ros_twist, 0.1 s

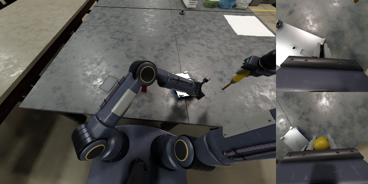R 466 -520 271, 38 -16 -91, -40 -92 0, 34. L 451 -366 66, 40 -50 -77, -80 -59 -4, 11. Base. Camera 40 4 691, 51 6 -86, 11 -99 0

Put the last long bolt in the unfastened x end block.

right_twist: {linear: {x: 0.000, y: 0.000, z: 0.000}, angular: {x: 0.00, y: 0.00, z: 0.00}}
right_gripper: {position: 0.000}
left_twist: {linear: {x: 0.005, y: 0.001, z: 0.073}, angular: {x: -0.12, y: -0.05, z: -0.22}}
left_gripper: {position: 0.011}
cmd_vel: {linear: {x: 0.000, y: 0.000}, angular: {z: 0.00}}
